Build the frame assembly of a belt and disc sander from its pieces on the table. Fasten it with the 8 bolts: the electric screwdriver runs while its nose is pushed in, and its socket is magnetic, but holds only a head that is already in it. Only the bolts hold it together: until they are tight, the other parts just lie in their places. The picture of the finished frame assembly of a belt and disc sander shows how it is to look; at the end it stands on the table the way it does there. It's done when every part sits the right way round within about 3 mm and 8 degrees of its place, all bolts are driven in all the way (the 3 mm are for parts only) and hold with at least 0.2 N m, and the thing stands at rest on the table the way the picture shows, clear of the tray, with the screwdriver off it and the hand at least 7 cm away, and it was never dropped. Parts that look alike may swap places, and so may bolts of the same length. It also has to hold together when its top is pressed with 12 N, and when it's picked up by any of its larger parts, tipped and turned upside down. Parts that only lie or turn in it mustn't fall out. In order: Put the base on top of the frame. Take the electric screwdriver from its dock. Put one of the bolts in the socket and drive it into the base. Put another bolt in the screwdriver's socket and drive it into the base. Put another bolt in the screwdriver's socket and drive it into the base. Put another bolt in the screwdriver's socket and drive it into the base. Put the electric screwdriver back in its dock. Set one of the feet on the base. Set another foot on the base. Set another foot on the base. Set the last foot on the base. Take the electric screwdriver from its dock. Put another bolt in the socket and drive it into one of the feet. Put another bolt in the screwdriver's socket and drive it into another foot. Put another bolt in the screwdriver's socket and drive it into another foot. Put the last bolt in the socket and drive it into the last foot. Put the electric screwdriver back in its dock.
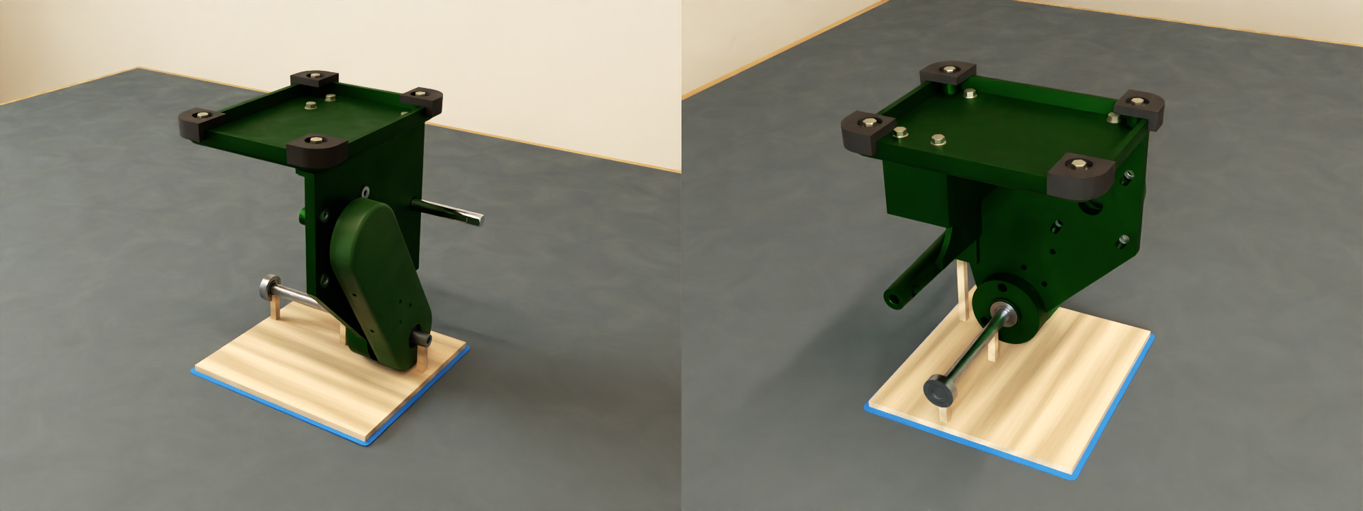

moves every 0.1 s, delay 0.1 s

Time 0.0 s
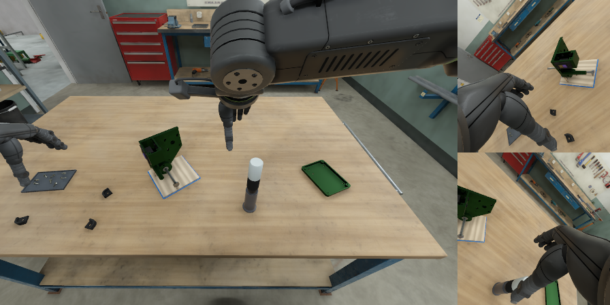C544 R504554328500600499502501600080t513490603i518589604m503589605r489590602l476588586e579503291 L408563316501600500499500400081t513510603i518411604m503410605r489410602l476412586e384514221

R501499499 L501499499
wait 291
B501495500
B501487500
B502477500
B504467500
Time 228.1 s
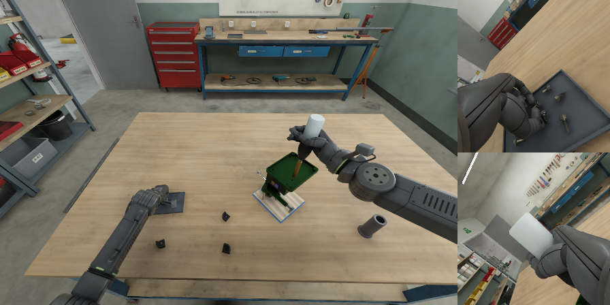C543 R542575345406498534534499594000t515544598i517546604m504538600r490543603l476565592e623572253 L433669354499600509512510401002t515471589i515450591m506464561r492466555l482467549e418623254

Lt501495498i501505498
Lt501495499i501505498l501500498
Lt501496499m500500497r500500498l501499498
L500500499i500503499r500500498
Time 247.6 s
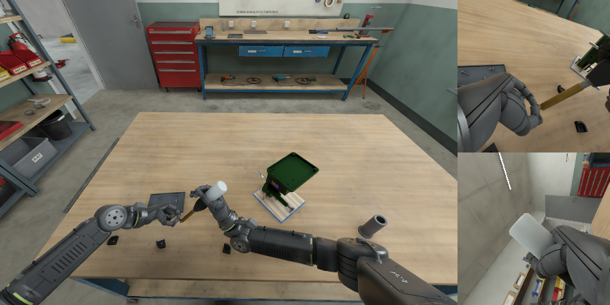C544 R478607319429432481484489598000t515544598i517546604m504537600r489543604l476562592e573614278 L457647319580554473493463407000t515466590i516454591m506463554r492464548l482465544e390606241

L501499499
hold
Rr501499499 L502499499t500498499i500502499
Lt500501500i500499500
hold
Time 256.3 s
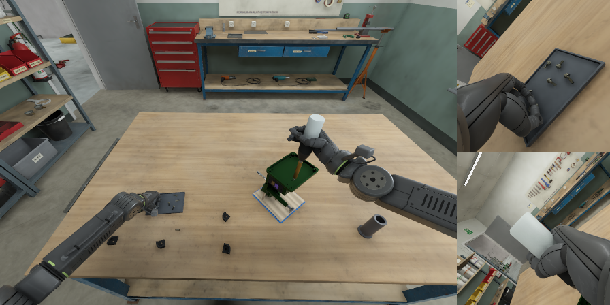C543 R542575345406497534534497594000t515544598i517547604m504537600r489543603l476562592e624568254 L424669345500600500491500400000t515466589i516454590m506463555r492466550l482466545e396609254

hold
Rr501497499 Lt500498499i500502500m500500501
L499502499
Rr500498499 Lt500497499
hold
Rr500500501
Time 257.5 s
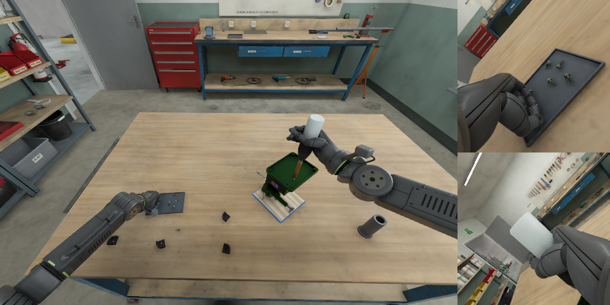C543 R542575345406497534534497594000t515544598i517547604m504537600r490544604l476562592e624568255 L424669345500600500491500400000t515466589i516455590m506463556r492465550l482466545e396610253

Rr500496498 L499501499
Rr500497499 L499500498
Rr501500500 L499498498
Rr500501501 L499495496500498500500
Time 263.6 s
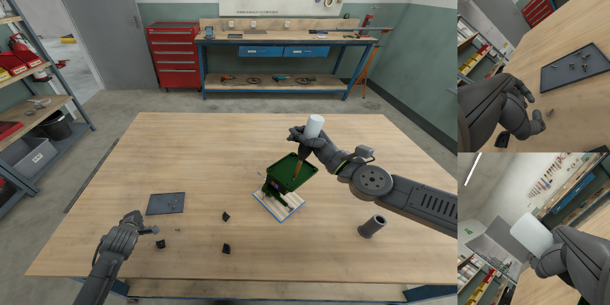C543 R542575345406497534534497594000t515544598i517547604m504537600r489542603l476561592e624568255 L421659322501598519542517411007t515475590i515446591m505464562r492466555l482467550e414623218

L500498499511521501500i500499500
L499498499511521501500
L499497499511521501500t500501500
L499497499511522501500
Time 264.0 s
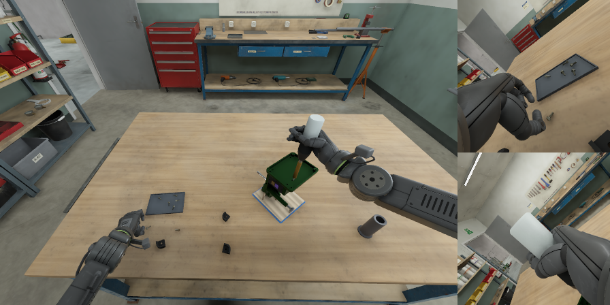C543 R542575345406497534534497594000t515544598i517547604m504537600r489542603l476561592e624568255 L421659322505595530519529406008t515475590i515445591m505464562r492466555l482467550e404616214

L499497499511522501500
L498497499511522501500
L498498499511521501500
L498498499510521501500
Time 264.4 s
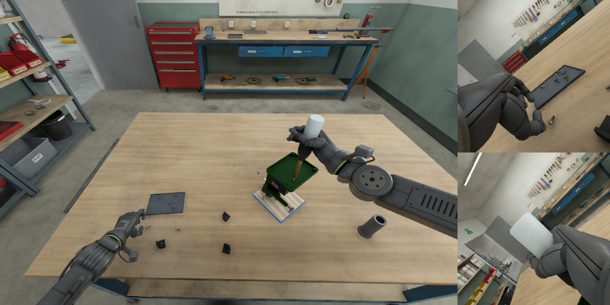C543 R542575345406498534534497594000t515544598i517547604m504537600r489542603l476561592e624568255 L422658323512591540494541409009t515476590i515445591m505464562r492466555l482467550e393607216

L499498499510521501500t500501500i500499500
L499497500510521501500
L499498500511522502500
L499498500511522502500
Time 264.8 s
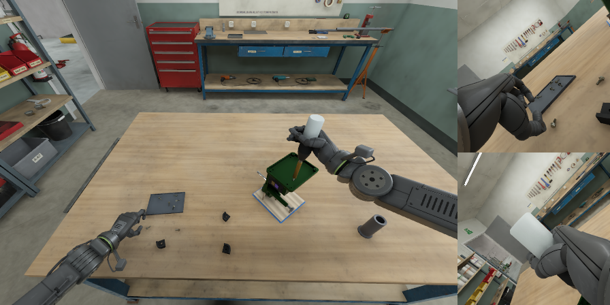C543 R542575345406498534534497594000t515544598i517547604m504537600r489542603l476561592e624568255 L422657323521586546472551419010t515476590i515444591m505464562r492466555l482467550e384598223

L498497499511522502500t499501501
L498497499510522501500
L499497500510522501500
L499497500509521502500
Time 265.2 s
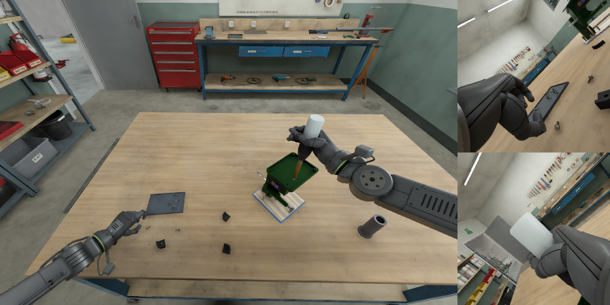C543 R542575345406498534534497594000t515544598i517547604m504537600r489542603l476561592e624568255 L422656324532580550452560436011t514477591i515444591m505464562r492466555l482467550e380593231

L500498501508521503500
L500499501506520504500
L501500502503520506500
L501501502499519509500
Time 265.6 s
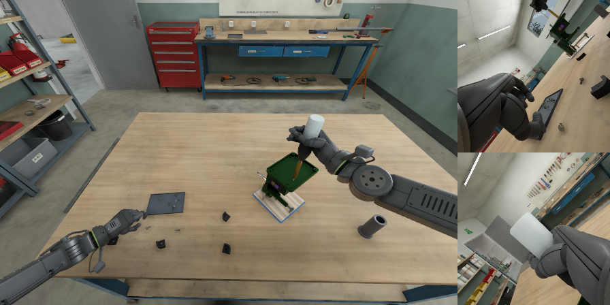C543 R542575345406498534534497594000t515544598i517547604m504537600r489542603l476561592e624568255 L422656324541577549436563455011t514477591i515444591m505464562r492466555l482467550e379591238

L502502503495518512500
L501502503493517514500
L501503503492516516500
L501503503491516516500
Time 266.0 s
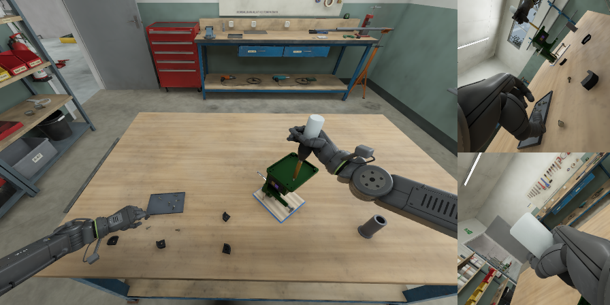C543 R542575345406498534534497594000t515544598i517547604m504537600r489542603l476561592e624568254 L423657325539585536420551468011t514477591i515444591m505464562r492466555l482467550e378587247

L501504504491516516500
L501504504491516516500
L502503504491515516500
L502503504491515517500
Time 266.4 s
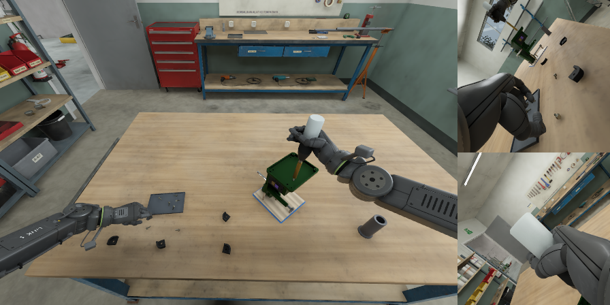C544 R542575345406498534534497594000t515544598i517547604m504537600r489542603l476561592e624568254 L423659326530593522409535478011t514477591i515444591m505464562r492466555l482467550e379586253

L502503503491515517500
L502504503492515516500
L502504503492515515500
L502503503493513513500
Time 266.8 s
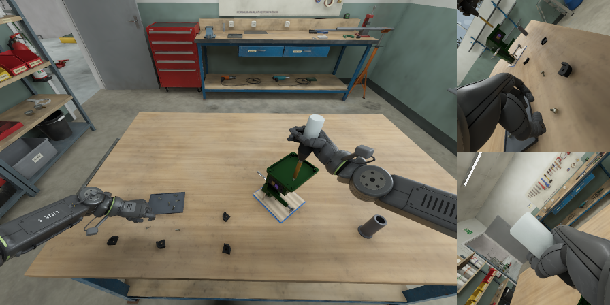C544 R542575345406498534534497594000t515544598i517547604m504537600r489542603l476561592e624568254 L423661327512599507401513494011t514477591i515444591m505464562r492466555l482467550e382585263

L501502502494511511500
L501501501496507508500
hold
hold
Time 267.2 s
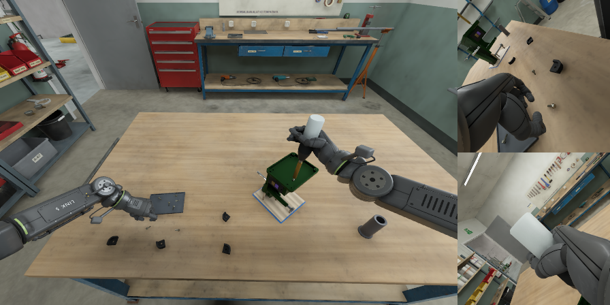C544 R542575345406498534534497594000t515544598i517547604m504537600r489542603l476561592e624568254 L424662328501600500400501506011t514477591i515444591m505464562r492466555l482467550e384585268

hold
hold
hold
hold
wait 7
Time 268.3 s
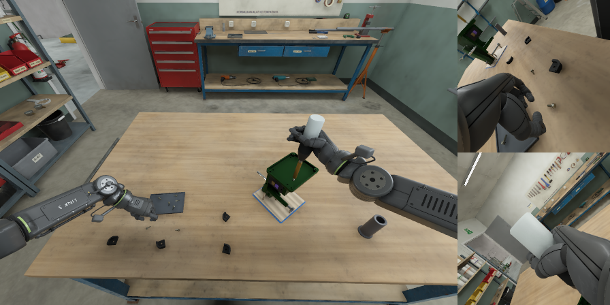C544 R542575345406498534534497594000t515544598i517547604m504537600r489542603l476561592e624568254 L424662328500600500400500506011t514477591i515444591m505464562r492466555l482467550e385585268

hold
L500501497500501500500
L500506494500504500500
L500511490500506500500
L500516488500508500500
L499516489500507500500
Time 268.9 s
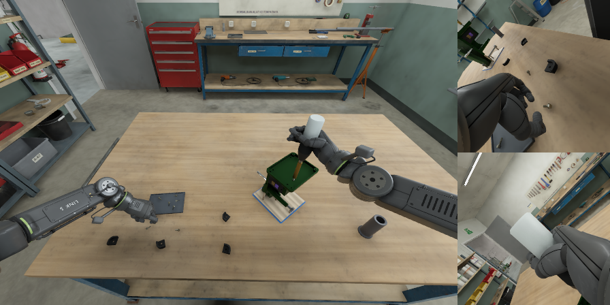C544 R542575345406498534534497594000t515544598i517547604m504537600r489542603l476561592e624568254 L424665326500600500401500512011t514477591i515444591m505464562r492466555l482467550e385586268

L500514492500505500500
Rr500500501 L499510495500503500500
L500506497
hold
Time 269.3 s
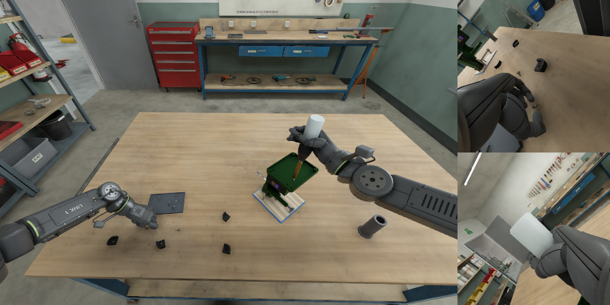C544 R542575345406498534534497594000t515544598i517547604m504537600r489543604l476561592e624568254 L424669324500600499401500517011t514477591i515444591m505464562r492466555l482467550e387588269

Rr500501500
Rr500502500
Rr500501500
Rr501497499
Rr501495498
L500500499
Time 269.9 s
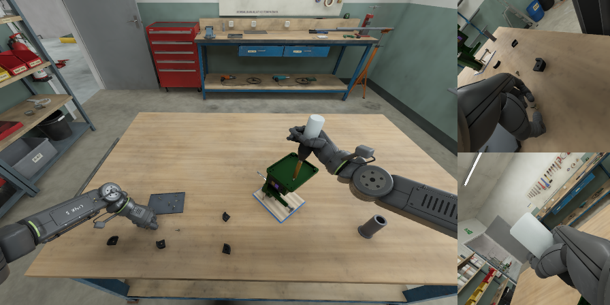C544 R542575345406498534534497594000t515544598i517547604m504537600r490543604l476561592e624568254 L424669324500600499401500517011t514477591i515444591m505464562r492466555l482467550e387588269

Rr500499500 Lt501496500i500504500
Rr500501501 Lt501497499i500502499
Lt501495498i501504498m500500498r500500498l500500498
Rr500501500 Lt501494497i501506497m500500497
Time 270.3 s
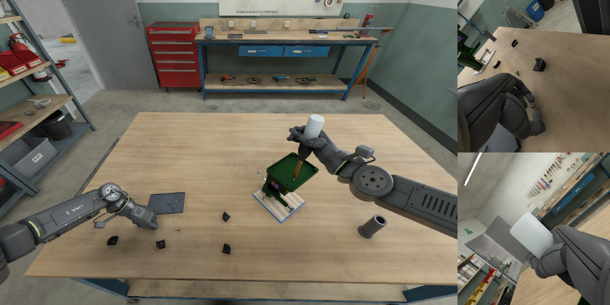C544 R542575345406498534534497594000t515544598i517547604m504537600r490542604l476561592e624568254 L424670324500600499401500517007t515475591i515446591m505464562r492466555l482467550e387588269

L500500499r500500497l501500498
Rr500499499 Lt500496499m500500497l501500498
Rr500497499 Lt500497499i500502500m500500497r500500498
Rr500496499 L500501499t500497500r500500498l500500498
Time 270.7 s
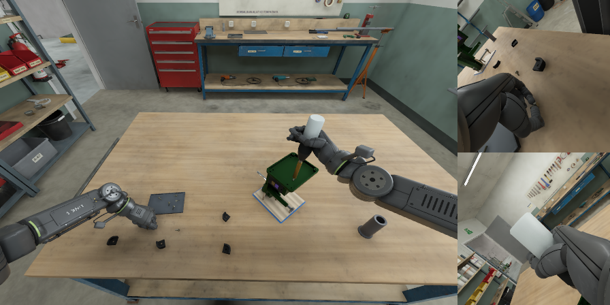C544 R542575345406498534534497594000t515544598i517547604m504537600r490543603l476561592e624568254 L424670324500600499401500517000t515469588i516452589m505464558r492466552l483467547e387588269

Rr500497499 Lt500498500m500500497r500500498l500500498
Rr500501500 L500502499t500500501i500501501r500500498
Rr500503501 Lr500499498l500499499
Rr500501501 Lt500501501i500499502m500499500
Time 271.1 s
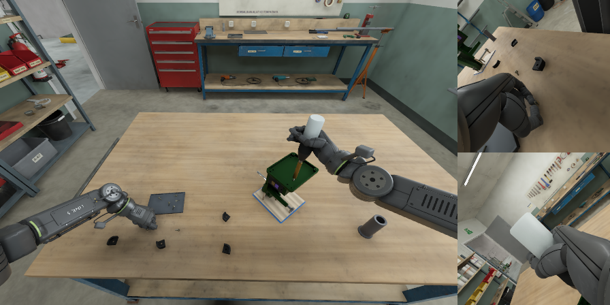C544 R542575345406498534534497594000t515544598i517547604m504537600r489542603l476561592e624568254 L424670324500600499401500517000t515467588i516453589m505463555r492466550l483467545e387589269

Rr500497499 L499502499m500500501r500499500
Lt500501501m500500502r500500502l500500501
Rr500499499 L499501498m500500503l500500502
Rr500501500 Lt499504501i499496502m500500503r500500503l500500502
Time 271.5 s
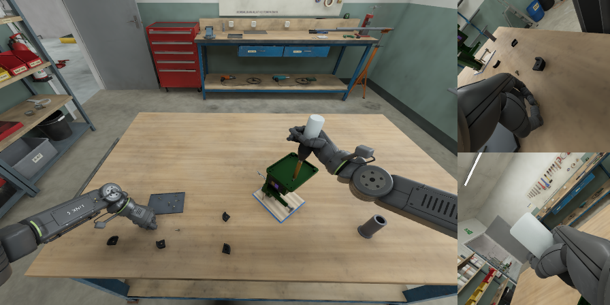C543 R542575345406497534534497594000t515544598i517547604m504537600r489542603l476561592e624568254 L424670324500600499401500517000t515468589i516453589m505463556r492465550l482466545e387589269

Lt499502501i499498502m500500503r500500502l500500502
Rr501498500 Lt500504501i499496502r500500502
Rr501497499 Lt500503501m500500502l500500501
Li499497502m500500502r500500501l500500501
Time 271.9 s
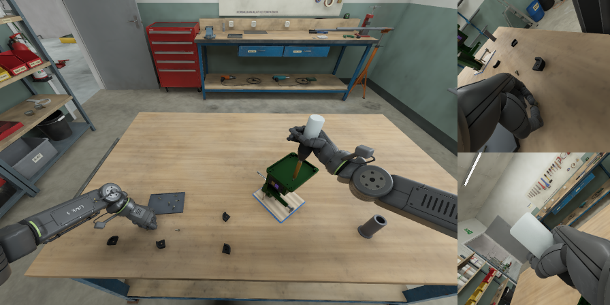C544 R542575345406498534534497594000t515544598i517547604m504537600r490543603l476561592e624568254 L423670324500600499401500517000t515470589i516452590m505464559r492466553l482466548e387589269

Rr499500500 Lt500500501m500500503r500501502l500501502
Lt500497500i500500501m500500502
Lt500495499i500503500m500500498r500500499l500500499
Rr501500500 Lt501494498i501504499l501500498
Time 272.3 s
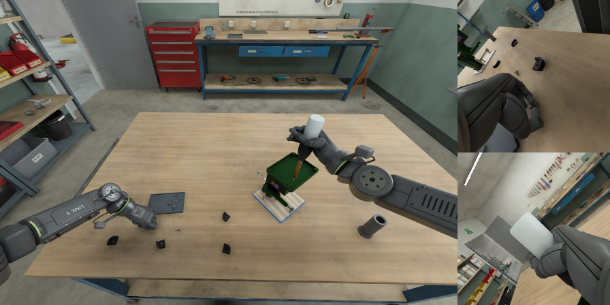C544 R542575345406498534534497594000t515544598i517547604m504537600r489543603l476561592e624568254 L423670324500600499401500517000t515470589i516452590m505464562r492466555l482467549e387589269

L500501499t501495498i501504499r500500497
Rr501499500 Li501504499m500500497r500500498l501500498
Rr500498499 Lt500497499r500500498l500500498
Lt500497499m500500497r500500498
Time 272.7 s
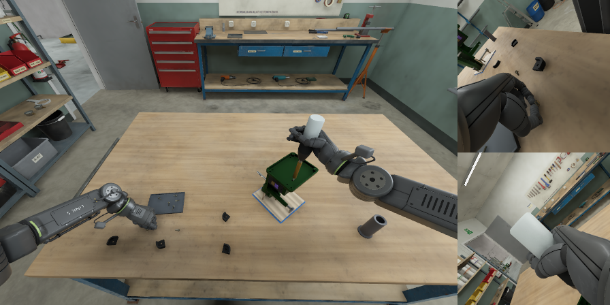C544 R542575345406497534534497594000t515544598i517547604m504537600r490543604l476561592e624568254 L424670324500600499401500517000t515466588i516454590m505464558r492466552l483467547e387589269

Li500504499m500500497r500500498l500500498
Rr500499500 Lt500496499r500500498
Lm500500498r500500498l500499498
Lt501497499m500499498
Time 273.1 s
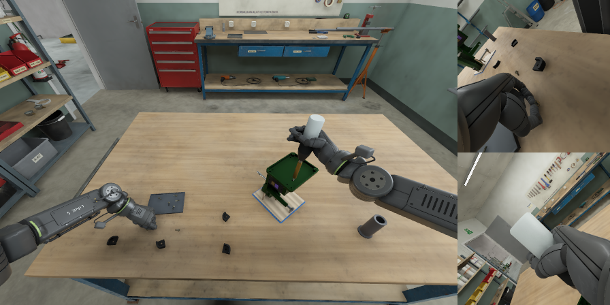C544 R542575345406497534534497594000t515544598i517547604m504537600r489542603l476561592e624568254 L424670324500600499401500517000t515466589i516454590m505464555r492466549l482467545e387589269

Rr500501500 Lt500499500i500502500m500499499r499499499l500499500e502508496
Lm500499501r499498500
Rr500499500 Lm500500502
Rr501497499 Lt501498499m500500502r500500501l500500501
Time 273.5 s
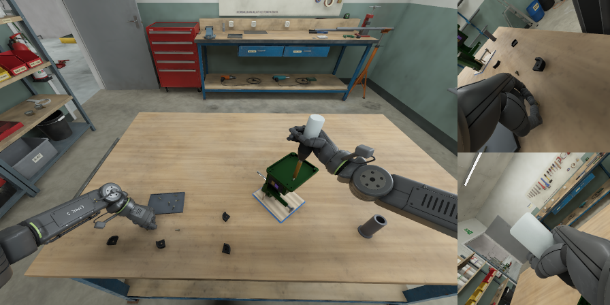C543 R542575345406497534534497594000t515544598i517547604m504537600r489543603l476561592e624568254 L424670324500600499401500517000t514466589i516454590m505463554r491465549l482466544e387590268

Lt501497499i501503499
Rr500499500 Lt501496499i501504499
Lm500500499r500499499l500499499
Lm500500498r500499498
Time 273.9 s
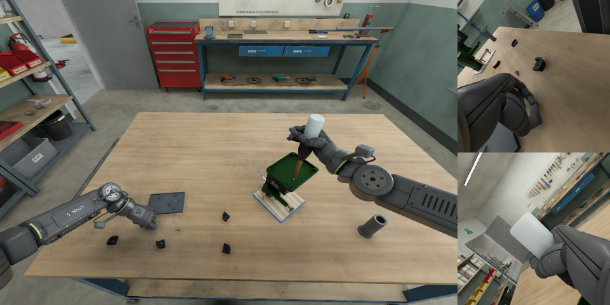C543 R542575345406497534534497594000t515544598i517547604m504537600r490542603l476561592e624568254 L424670324500600499401500517000t515466589i516454590m505463555r492465549l482466545e387590268

Rr500501500
Lt500497499i500503499l500500499
hold
Rr501497499
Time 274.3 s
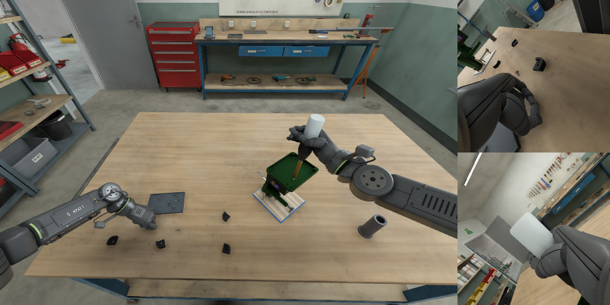C544 R542574345406497534534497594000t515544598i517547604m504537600r489544604l476561592e624568254 L424670324500600499401500517000t515466589i516454590m505463554r492464548l482465544e387590268

Rr501496498 Lt501498499
hold
Rr500499500
Rr499501501
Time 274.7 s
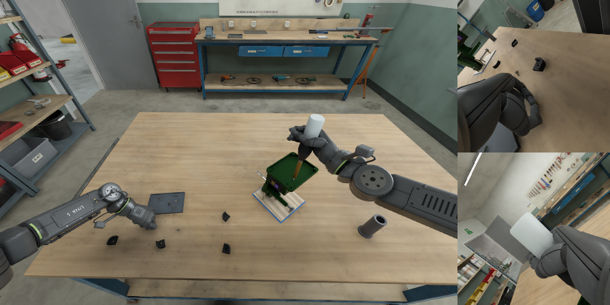C543 R542575345406497534534497594000t515544598i517547604m504537600r490541602l476561592e624568254 L424670324500600499401500517000t515466590i516454590m505463553r492464548l482465543e387590268

hold
R500497499
R499495499500500500500 L499501498
R495493497500499502500 L499500498
R487493494499498504500 L498499498l501500501
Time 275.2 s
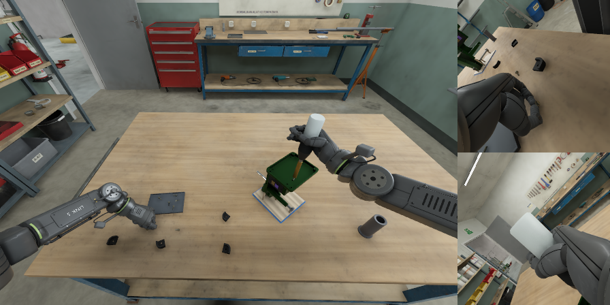C543 R542574345406497534534497594000t515544598i517547604m504537600r489543603l476561592e624567255 L424670324500600499401500517000t515466590i516454590m505463553r492464548l482465543e387590268

R476496491499497508500 L498496499m500500501
R465500488499496511500 L499493499
R456507486499494515500 L500490499501500499500
R450513484498493518500 L501487499501499499500t500497499
